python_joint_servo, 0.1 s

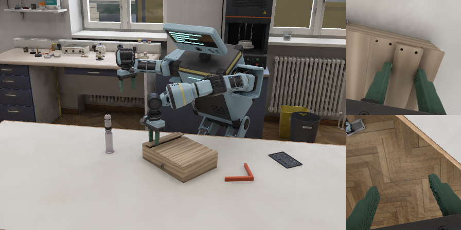R joints 105 72 -49 121 -80 115 -31, 398 -370 992, -1 0 -100, 98 -17 -1, 70. L joints 133 3 -118 53 -64 75 33, 643 56 864, 1 -1 -100, -18 -98 1, 34. Torso joints 350. Base. Camera 1858 1143 1643, -73 -58 -37, -63 78 1
right.servo_j([1.834, 1.262, -0.847, 2.115, -1.390, 2.004, -0.533])
right.gripper.move(0.070)
left.servo_j([2.314, 0.060, -2.066, 0.932, -1.118, 1.303, 0.580])
left.gripper.move(0.034)
torso.move(0.350)
base.move(0.000, 0.000, 0.000)

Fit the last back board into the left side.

right.servo_j([1.834, 1.262, -0.847, 2.116, -1.391, 2.003, -0.533])
left.servo_j([2.309, 0.057, -2.067, 0.928, -1.120, 1.299, 0.580])
left.gripper.move(0.029)
